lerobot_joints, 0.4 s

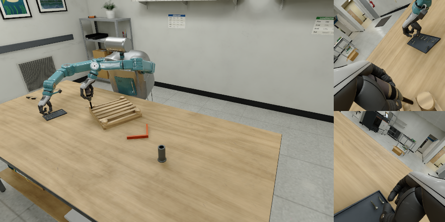R joints 109 42 -96 62 81 -42 30, 777 -306 28, 10 15 -98, 99 -2 10, 1, tips 18 35 107, 18 59 108, 7 43 74. L joints 132 12 -100 79 88 -65 46, 640 -15 153, -5 4 -100, -91 42 6, 25, tips 16 -26 124, 23 -66 124, 6 -66 123. Torso joints 106. Base. Camera 1680 975 761, -82 -31 -49, -34 94 -2
{"right_j1.pos": 109.2, "right_j2.pos": 41.8, "right_j3.pos": -96.4, "right_j4.pos": 62.5, "right_j5.pos": 81.1, "right_j6.pos": -41.5, "right_j7.pos": 29.9, "right_grip.pos": 1, "right_thumb_x.pos": 18.0, "right_thumb_y.pos": 35.5, "right_thumb_z.pos": 106.5, "right_index_x.pos": 18.3, "right_index_y.pos": 58.8, "right_index_z.pos": 107.6, "right_middle_x.pos": 6.6, "right_middle_y.pos": 43.2, "right_middle_z.pos": 73.9, "left_j1.pos": 131.7, "left_j2.pos": 12.1, "left_j3.pos": -100.0, "left_j4.pos": 79.4, "left_j5.pos": 88.2, "left_j6.pos": -65.1, "left_j7.pos": 45.6, "left_grip.pos": 26, "left_thumb_x.pos": 16.2, "left_thumb_y.pos": -25.8, "left_thumb_z.pos": 123.7, "left_index_x.pos": 22.9, "left_index_y.pos": -65.5, "left_index_z.pos": 123.8, "left_middle_x.pos": 6.2, "left_middle_y.pos": -65.8, "left_middle_z.pos": 123.0, "t1.pos": 105.5, "forward.pos": 0.0, "left.pos": 0.0, "turn_left.pos": 0.0}

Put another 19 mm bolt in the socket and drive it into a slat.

{"right_j1.pos": 109.1, "right_j2.pos": 41.5, "right_j3.pos": -96.3, "right_j4.pos": 61.9, "right_j5.pos": 81.3, "right_j6.pos": -41.5, "right_j7.pos": 29.5, "right_grip.pos": 0, "right_thumb_x.pos": 18.0, "right_thumb_y.pos": 35.6, "right_thumb_z.pos": 106.5, "right_index_x.pos": 18.3, "right_index_y.pos": 58.7, "right_index_z.pos": 107.5, "right_middle_x.pos": 6.6, "right_middle_y.pos": 43.3, "right_middle_z.pos": 74.1, "left_j1.pos": 130.7, "left_j2.pos": 12.1, "left_j3.pos": -100.7, "left_j4.pos": 79.9, "left_j5.pos": 87.3, "left_j6.pos": -64.3, "left_j7.pos": 46.2, "left_grip.pos": 11, "left_thumb_x.pos": 19.6, "left_thumb_y.pos": -58.9, "left_thumb_z.pos": 110.7, "left_index_x.pos": 21.9, "left_index_y.pos": -51.7, "left_index_z.pos": 119.0, "left_middle_x.pos": 5.7, "left_middle_y.pos": -51.9, "left_middle_z.pos": 116.3, "t1.pos": 105.0, "forward.pos": 0.0, "left.pos": 0.0, "turn_left.pos": 0.0}
